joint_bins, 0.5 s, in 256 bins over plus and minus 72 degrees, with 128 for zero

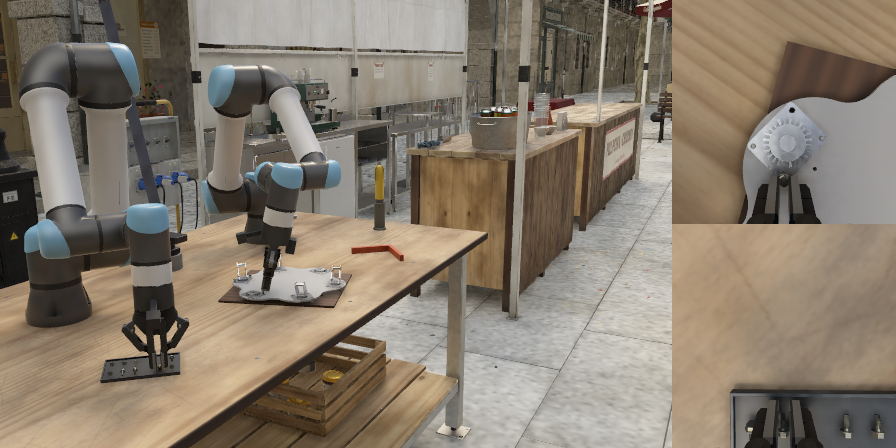R joints -31 12 131 148 91 15, 504 -538 34, 6 -6 -100, -72 -69 0, 8. L joints 37 31 96 122 78 -109, 443 -94 55, -18 -12 -98, -57 82 0, 6. Camera 1423 -1412 576, -49 84 -23, 86 50 -2

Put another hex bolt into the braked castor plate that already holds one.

128 128 129 129 128 128 27 128 128 128 128 128 128 0
